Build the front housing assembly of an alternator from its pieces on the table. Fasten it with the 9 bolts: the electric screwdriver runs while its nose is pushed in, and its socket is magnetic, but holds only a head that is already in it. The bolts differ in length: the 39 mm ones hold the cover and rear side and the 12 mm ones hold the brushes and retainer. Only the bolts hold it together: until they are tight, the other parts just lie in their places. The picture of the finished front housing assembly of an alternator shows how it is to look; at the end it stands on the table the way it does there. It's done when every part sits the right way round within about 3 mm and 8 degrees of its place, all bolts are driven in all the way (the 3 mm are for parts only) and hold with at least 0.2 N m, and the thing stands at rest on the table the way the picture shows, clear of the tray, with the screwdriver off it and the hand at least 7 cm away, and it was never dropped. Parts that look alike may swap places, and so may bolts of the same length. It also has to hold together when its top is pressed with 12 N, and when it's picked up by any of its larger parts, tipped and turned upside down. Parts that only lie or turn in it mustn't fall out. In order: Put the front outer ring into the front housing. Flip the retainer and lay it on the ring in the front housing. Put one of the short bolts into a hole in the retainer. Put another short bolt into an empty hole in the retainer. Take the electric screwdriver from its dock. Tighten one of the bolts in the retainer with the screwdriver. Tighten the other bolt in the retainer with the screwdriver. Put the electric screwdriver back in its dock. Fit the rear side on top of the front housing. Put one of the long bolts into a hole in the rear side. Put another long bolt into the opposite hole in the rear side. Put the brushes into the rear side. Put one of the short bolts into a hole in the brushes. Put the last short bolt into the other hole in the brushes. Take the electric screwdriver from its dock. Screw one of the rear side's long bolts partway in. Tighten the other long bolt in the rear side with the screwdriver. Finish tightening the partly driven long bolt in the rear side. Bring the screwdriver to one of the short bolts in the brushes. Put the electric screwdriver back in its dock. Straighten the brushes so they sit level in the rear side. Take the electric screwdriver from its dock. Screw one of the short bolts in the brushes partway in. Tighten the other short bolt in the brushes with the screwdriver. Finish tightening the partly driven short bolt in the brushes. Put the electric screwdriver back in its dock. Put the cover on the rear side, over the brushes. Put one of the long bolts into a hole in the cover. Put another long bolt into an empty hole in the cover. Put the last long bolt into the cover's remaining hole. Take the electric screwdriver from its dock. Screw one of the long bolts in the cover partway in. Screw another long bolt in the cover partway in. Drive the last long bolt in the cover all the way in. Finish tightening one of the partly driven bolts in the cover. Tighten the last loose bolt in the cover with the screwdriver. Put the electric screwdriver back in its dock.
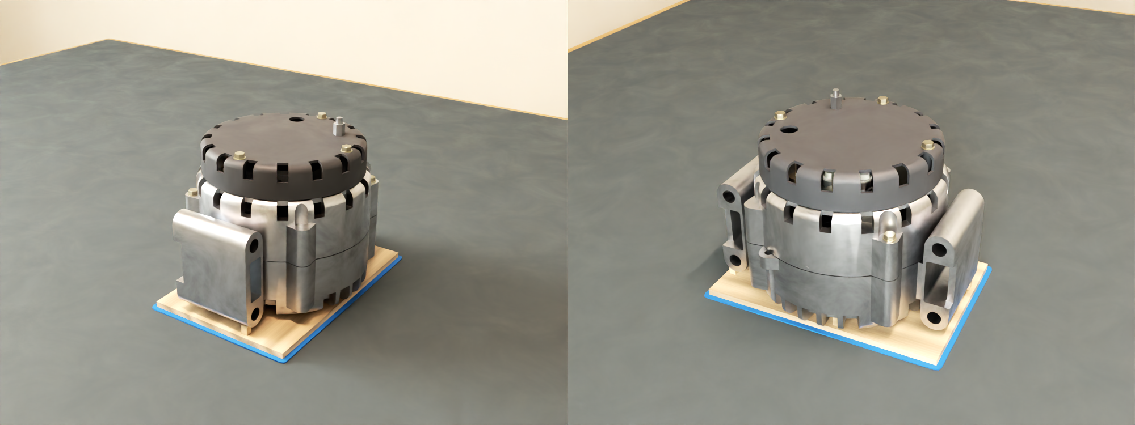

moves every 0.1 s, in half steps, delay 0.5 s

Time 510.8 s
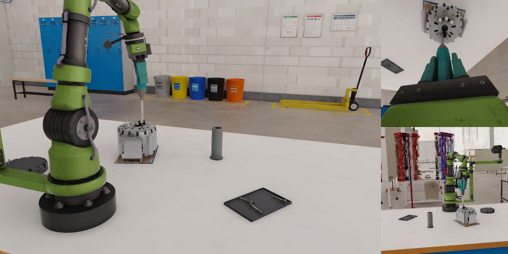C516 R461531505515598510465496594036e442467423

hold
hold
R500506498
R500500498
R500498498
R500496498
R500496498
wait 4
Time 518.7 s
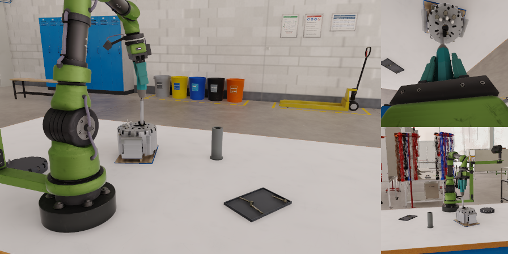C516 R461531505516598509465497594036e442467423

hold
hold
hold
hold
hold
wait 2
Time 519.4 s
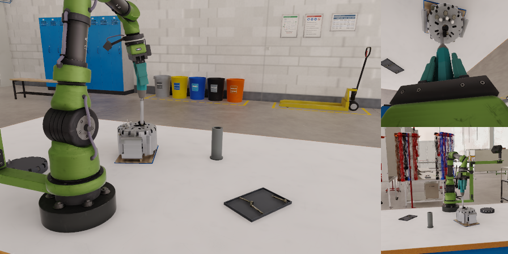C516 R461532505516598509465497594036e442467423

hold
hold
hold
hold
hold
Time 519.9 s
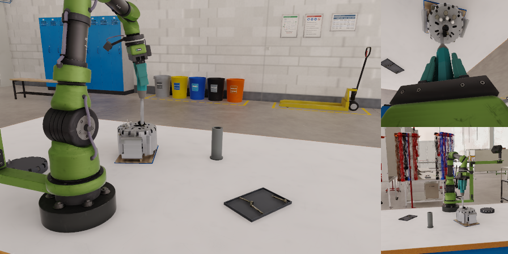C516 R462532505516598509465497594036e442467423

hold
hold
hold
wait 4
R502510500
hold
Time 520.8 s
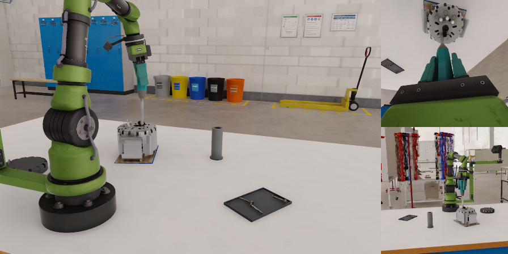C516 R461532505516598509465497594036e442467423

R502508502
R501508504
R499508504
hold
R498508502502500500500
R496508501
R496508499
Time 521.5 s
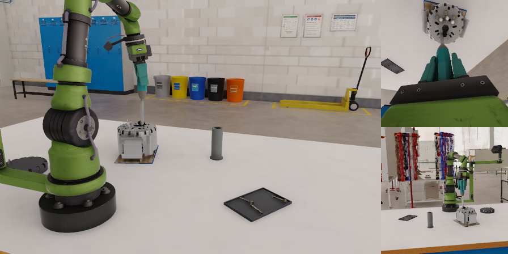C516 R462532505516598509465497594036e442467424

R497508497
R499508496
hold
R501508496
hold
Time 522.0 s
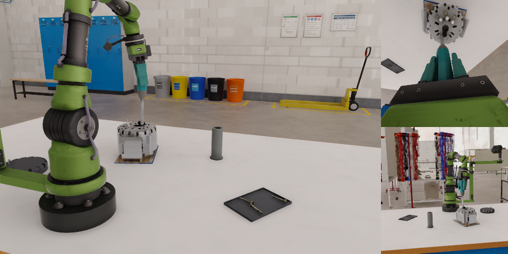C516 R461532505516598508466498594036e442467424

R502506498
R504508501
R504508501
hold
R502508502
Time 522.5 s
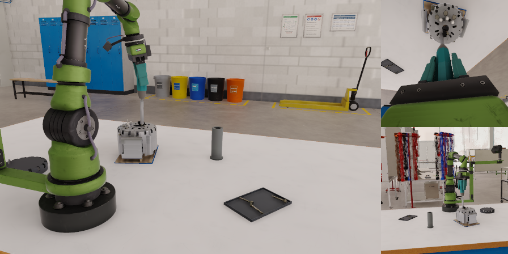C516 R461532505516598510465496594036e442467423

R500508502
R498508500
hold
R498508500
R498510500
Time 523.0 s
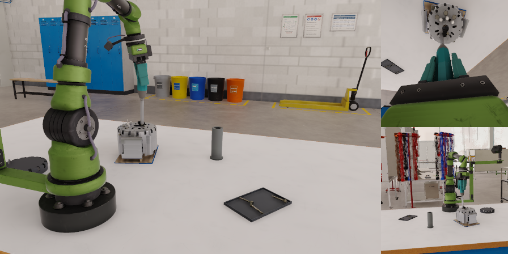C516 R462532505515598509465496594036e442467423

hold
hold
hold
hold
hold
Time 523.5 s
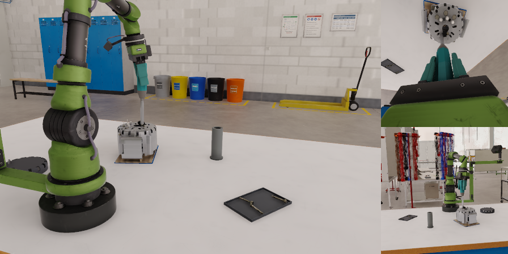C516 R462532505516598509465497594036e442467423

hold
hold
hold
hold
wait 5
R502508500
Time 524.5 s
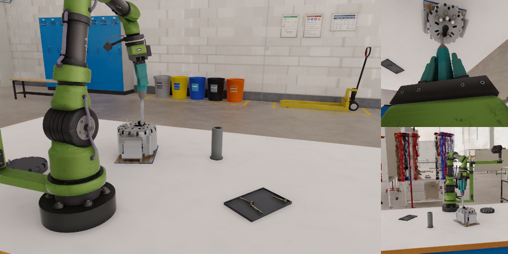C516 R462532505516598509465497594036e442467423

R502508502
R501506504
R499508504
R497508503
R495508503
R494508501
R494508499
R495508497
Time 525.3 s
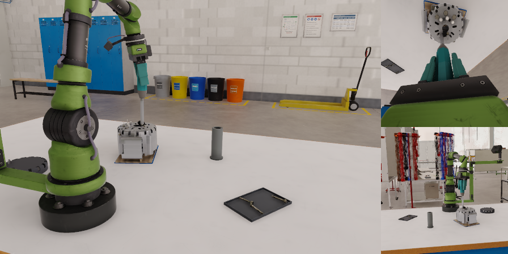C516 R462532505515598508465498594036e442467424

R497508495
R499508496
R501506496
R503506497
R504508499
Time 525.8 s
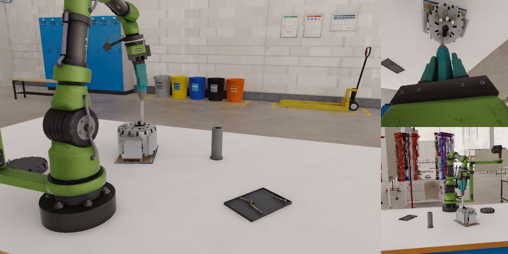C516 R461532505517598509466498594036e442467424

hold
R504508501
R503508503
R503508505
R499508504
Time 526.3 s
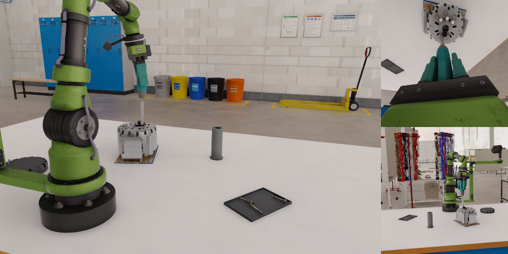C516 R462532505516598510465496594036e442467422

R498508502
R498508500
R498508498
hold
hold
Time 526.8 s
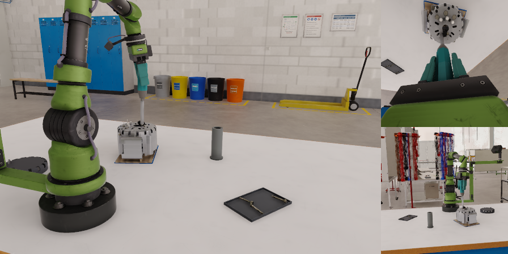C516 R462532505515599508466497594036e442467424

hold
hold
hold
hold
hold
hold
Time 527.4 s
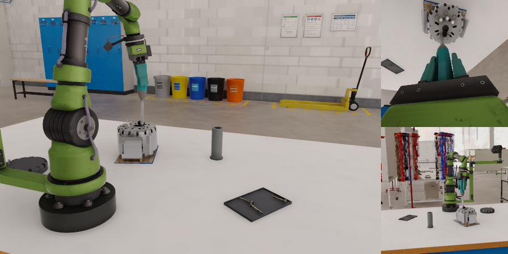C516 R462532505516598509465497594036e442467423

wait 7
R502508502
R503506503
R503506505
R501506504
R497506505
R493506505
R492506500
R492508498
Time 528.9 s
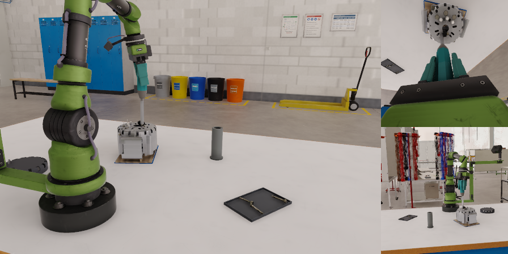C516 R462532505515598509465497594036e442467424

R495508497
R495508495
R499508494
R501508494
R505508495
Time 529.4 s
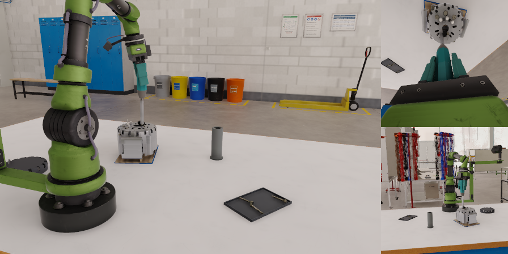C516 R461532506517598508466498594036e442467424

R507508497
R506508499
R506508501
R505508503
R503508505
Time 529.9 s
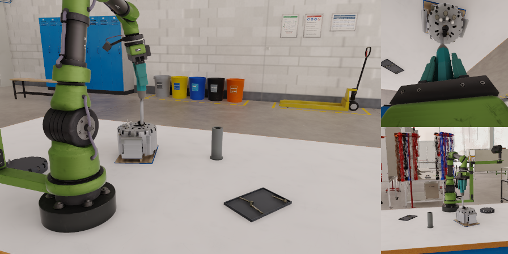C516 R461532505516598510465496594036e441467422

R501508504
R497506503
R498506500
R498508498
hold
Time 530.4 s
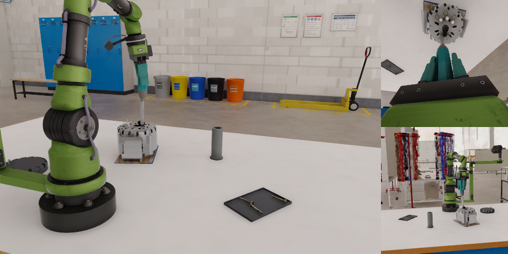C516 R462532505514599509465496594036e442467423

R500510500
hold
hold
hold
hold
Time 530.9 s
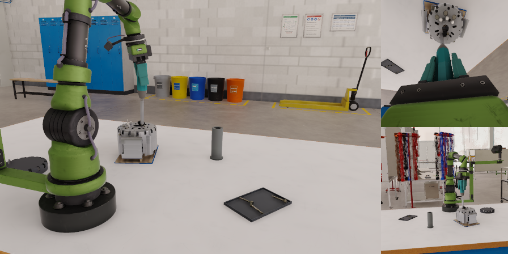C516 R462532505515598509465497594036e442467424

hold
hold
hold
hold
hold
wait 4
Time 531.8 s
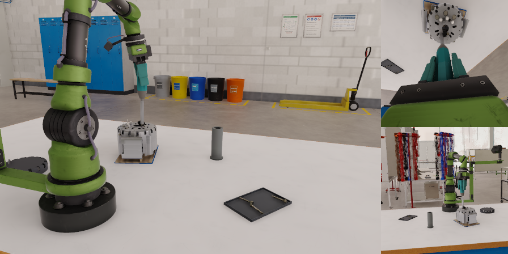C516 R462532505515598509465497594036e442467424

R500508500
R502508502
hold
R499508504
R497506503
R495506503
R494508501
R494508501
R494508499
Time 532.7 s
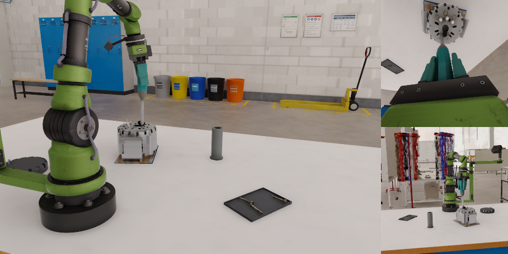C516 R462532505515598509465497594036e442467424

R495508495
R497508495
R499508496
R501506496
R503508497
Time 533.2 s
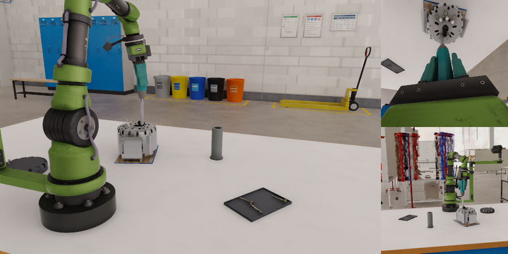C516 R461532505517598508466498594036e442467424

R504508499
R504508501
R503508503
R501508504
R499508504
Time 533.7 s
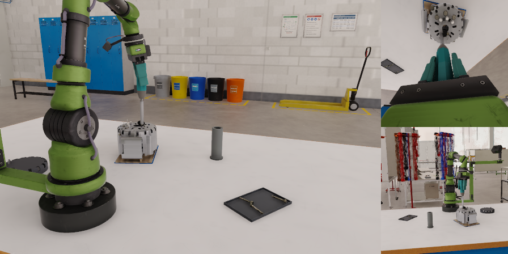C516 R461532505516598510465496594036e442467422

R497508503
hold
R498508500
hold
R498510500
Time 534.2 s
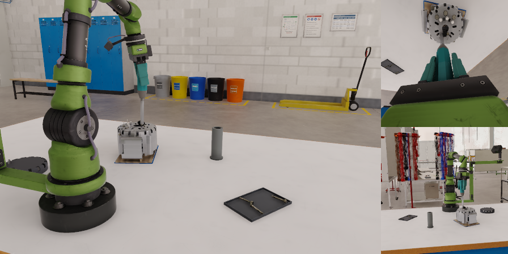C516 R462532505515598509465497594036e442467424

hold
hold
R500510500
hold
hold
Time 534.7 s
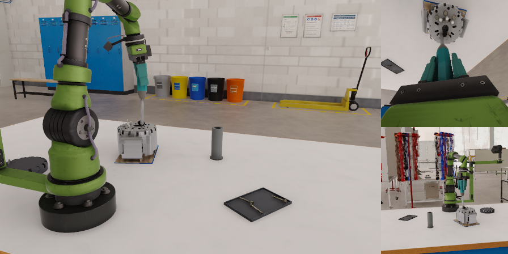C516 R462532505516598509465497594036e442467424

hold
hold
hold
hold
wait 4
R500506500
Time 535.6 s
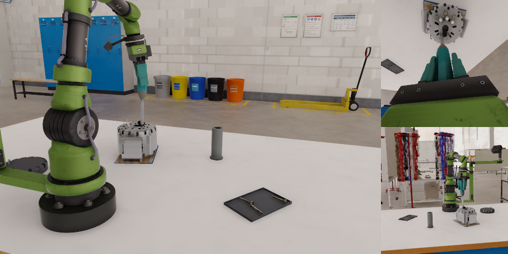C516 R462532505516598509465497594036e442467424

R500504500
R500500500
R500498500
hold
R500500500
hold
R498502500
hold
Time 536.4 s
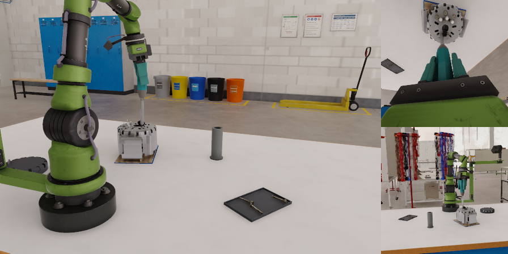C516 R462532505515598509465497594036e442467424

hold
hold
hold
hold
hold
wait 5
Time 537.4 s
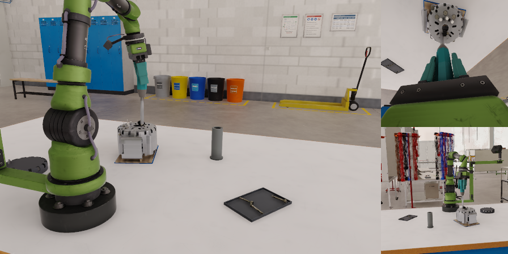C516 R462531505516598509465497594036e442467423

hold
hold
hold
hold
hold
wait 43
